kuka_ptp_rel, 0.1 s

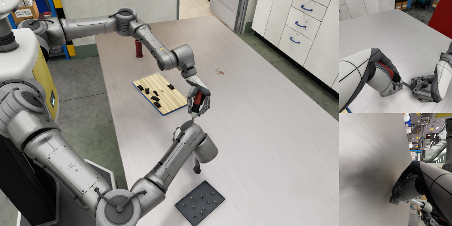R joints 39 61 -41 101 121 -59 -125, 615 -205 10, 52 53 -67, -71 71 1, 0, tips 19 47 122, 20 57 123, 7 48 70, -11 46 62. L joints 86 29 -81 89 83 -45 74, 658 -153 108, -41 -43 -81, -90 35 26, 20, tips 16 -32 134, 20 -68 136, 5 -67 133, -11 -46 60. Torso joints 598. Base. Camera 327 -848 794, 22 70 -67, 95 -30 0

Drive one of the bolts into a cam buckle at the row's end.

L: PTP_REL {A1 0.15, A2 0.25, A3 0.21, A4 0.03, A5 0.39, A6 -0.22, A7 -0.31}
L: GRIP(4.6)
